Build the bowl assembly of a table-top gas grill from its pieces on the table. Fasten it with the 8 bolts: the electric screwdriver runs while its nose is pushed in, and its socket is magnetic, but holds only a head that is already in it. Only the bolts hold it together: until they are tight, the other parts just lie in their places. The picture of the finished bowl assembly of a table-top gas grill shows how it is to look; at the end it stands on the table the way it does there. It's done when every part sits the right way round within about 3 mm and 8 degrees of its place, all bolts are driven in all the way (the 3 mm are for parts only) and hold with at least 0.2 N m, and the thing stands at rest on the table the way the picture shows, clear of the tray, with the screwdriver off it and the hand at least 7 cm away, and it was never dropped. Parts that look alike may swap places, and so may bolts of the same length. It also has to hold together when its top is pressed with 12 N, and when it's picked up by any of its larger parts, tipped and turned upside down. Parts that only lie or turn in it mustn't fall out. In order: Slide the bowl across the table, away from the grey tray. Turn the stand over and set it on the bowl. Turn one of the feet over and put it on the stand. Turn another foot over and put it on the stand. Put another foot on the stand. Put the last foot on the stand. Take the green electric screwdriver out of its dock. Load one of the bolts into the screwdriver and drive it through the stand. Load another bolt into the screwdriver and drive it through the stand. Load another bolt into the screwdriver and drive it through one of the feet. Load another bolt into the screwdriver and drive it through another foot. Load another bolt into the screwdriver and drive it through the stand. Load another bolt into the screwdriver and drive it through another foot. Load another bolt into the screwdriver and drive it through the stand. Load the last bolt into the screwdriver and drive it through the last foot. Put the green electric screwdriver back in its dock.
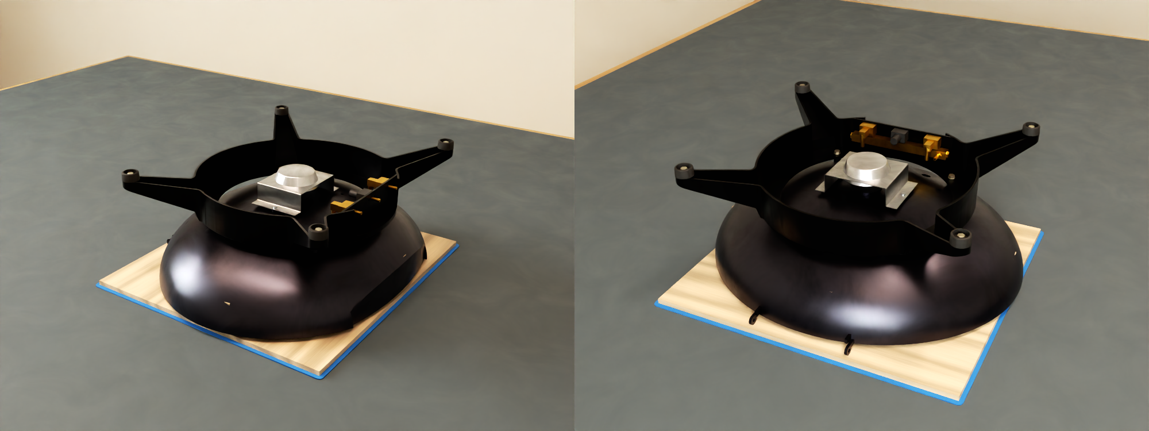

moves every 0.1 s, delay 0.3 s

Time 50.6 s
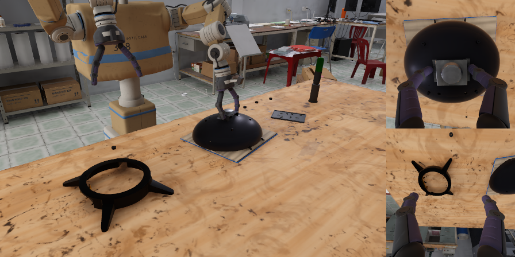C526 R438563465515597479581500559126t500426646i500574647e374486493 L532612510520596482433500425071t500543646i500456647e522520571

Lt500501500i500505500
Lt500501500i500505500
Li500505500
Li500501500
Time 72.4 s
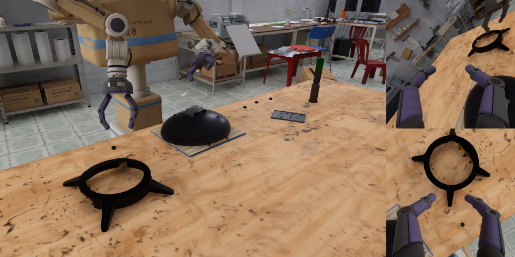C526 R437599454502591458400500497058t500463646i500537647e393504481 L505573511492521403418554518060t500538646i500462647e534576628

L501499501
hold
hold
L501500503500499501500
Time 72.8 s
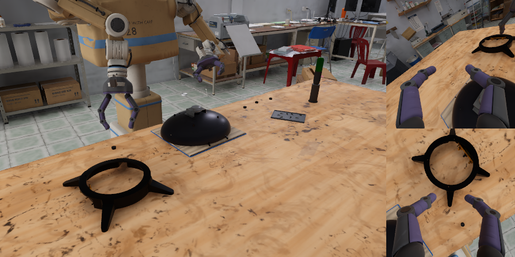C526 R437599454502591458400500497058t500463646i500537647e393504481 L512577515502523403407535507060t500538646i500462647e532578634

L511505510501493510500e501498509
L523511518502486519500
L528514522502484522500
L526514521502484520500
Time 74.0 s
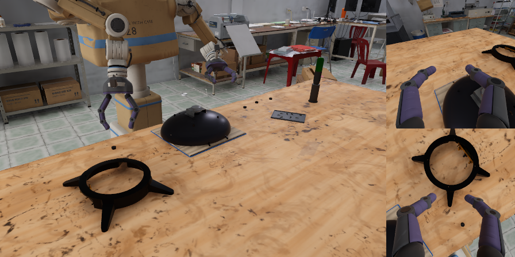C526 R437599454502591458400500497058t500463646i500537647e393504481 L527585525518531407402499480060t500538646i500462647e530578645

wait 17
R499502501
R499507501
R499515500
R500521500
R500527500499499500500e503528497
R500529500 Le503499497
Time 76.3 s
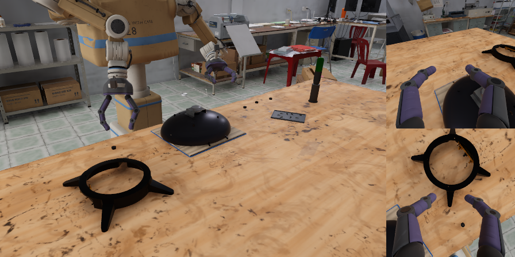C526 R437601454502591458400500497058t500463646i500537647e393505481 L527585525519531407402500480060t500538646i500462647e530578645

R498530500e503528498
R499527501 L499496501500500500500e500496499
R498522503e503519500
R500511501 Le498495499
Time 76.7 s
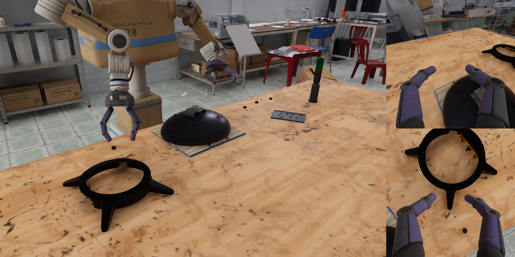C526 R437612454501591458400500496058t500463646i500537647e394515480 L527585525519531407402500480060t500538646i500462647e531579644

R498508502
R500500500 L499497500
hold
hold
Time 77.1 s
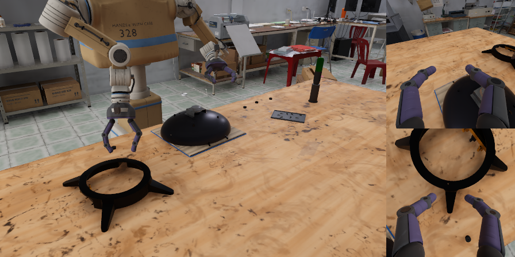C526 R437620454501590457400500496058t500463646i500537647e396521480 L527584525519531407402500480060t500538646i500462647e531579644

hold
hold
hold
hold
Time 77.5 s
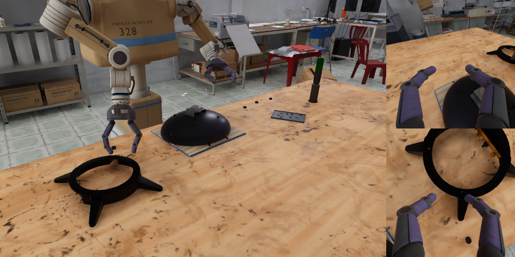C526 R437622454502590457400500496058t500463646i500537647e396521480 L526584525519531407402500480060t500538646i500462647e531578644

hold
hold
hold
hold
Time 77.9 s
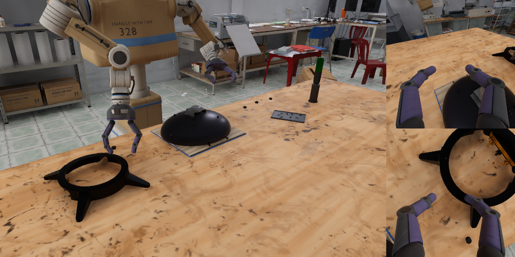C526 R437621454502590457400500496058t500463646i500537647e396521480 L526584525519531407402500480060t500538646i500462647e531578644

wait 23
R499498501
R499496501
R500492501
R500487501
R499483501
R498484501
R499487501
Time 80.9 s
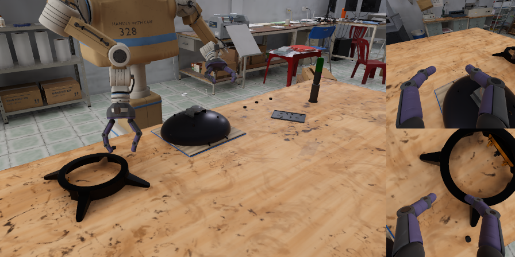C526 R437620454502590457400500496058t500463646i500537647e396521480 L526584525519531407402500480060t500538646i500462647e531578644

R500492500
hold
hold
hold
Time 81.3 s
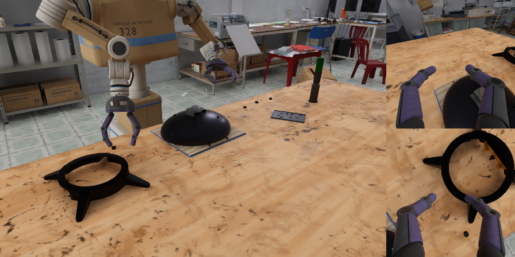C526 R437615454502590457400500496058t500463646i500537647e395517480 L526584525519531407402500480060t500538646i500462647e531578644

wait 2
B501507506
B502521518
B502536531
B503548540
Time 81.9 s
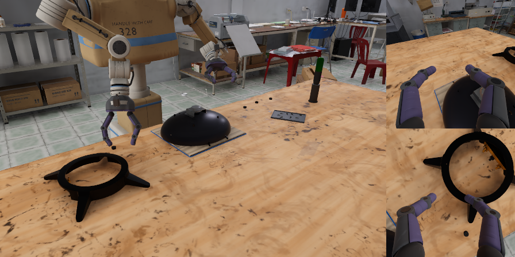C526 R437614454502590457400500496058t500463646i500537647e395516480 L526584525519531407402500480060t500538646i500462647e531578644

B503553544
B503551543
B503542536
B502528524
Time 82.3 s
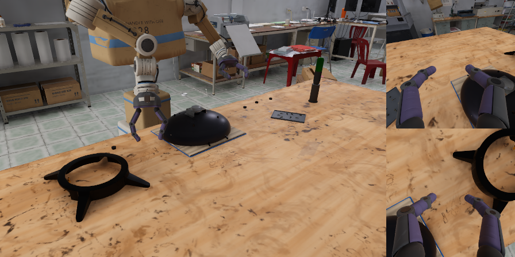C526 R464614464506590458401500487058t500463646i500537647e415516485 L546584543527531409404500471060t500538646i500462647e538578660

hold
hold
hold
hold
